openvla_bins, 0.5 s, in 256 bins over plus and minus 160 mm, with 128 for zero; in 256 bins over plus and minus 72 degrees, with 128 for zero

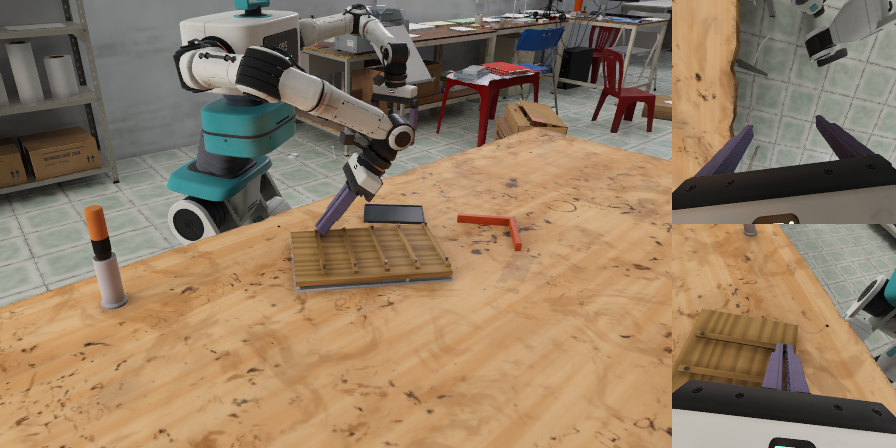R -29 4 1166, -59 75 30, -14 -47 87, 6. L 181 -272 1671, 1 89 46, -84 -24 49, 116. Base. Camera 580, 0 -89 -45

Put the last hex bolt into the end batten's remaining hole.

128 129 128 128 128 128 0 128 128 128 128 128 128 231 128 128 128
